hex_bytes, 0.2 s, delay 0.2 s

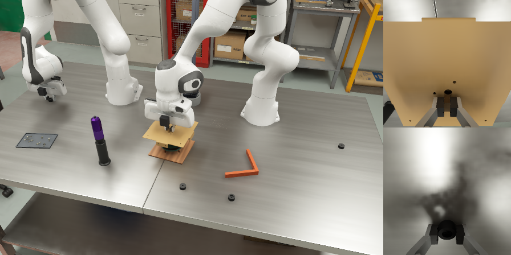R -730 877 1398, 0 100 0, 97 0 -24, 24. L -85 775 1013, 0 100 0, 93 0 -36, 8. Camera 1653, 0 61 80, 100 -1 0

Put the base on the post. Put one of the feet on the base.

800800800800800800FF680080D81A800800800FFF
